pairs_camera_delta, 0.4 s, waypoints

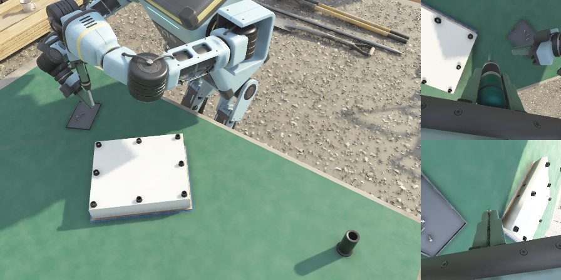R -445 -131 1383, 61 74 28, 67 -29 -69, 2. L -399 -208 1165, -1 65 76, -35 -71 60, 31. Base. Camera 1819, 0 -65 -76

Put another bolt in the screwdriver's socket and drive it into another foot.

R: position x=+14 y=+7 z=-26 rotation rx=+12.3 ry=+32.1 rz=+2.5 grip=-2 | L: position x=+1 y=+0 z=+0 grip=-31 | base forward=+0 left=+0 turn_left=+0.0
